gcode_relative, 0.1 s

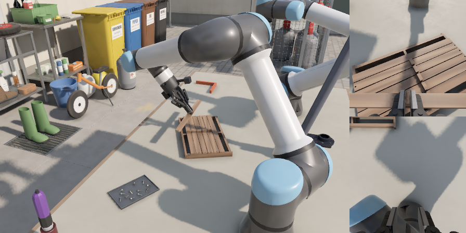R 220 -331 1023, -1 0 -100, 45 -89 -1, 30. L 466 -44 883, -63 -2 -78, -3 100 0, 7. Camera 72 1046 1454, 34 -82 -47, -93 -38 -2

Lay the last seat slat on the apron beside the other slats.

T2 G91 G1 X1.3 Y8.3 Z-0.7 A-0.3 B2.2 C3.3 S0.0
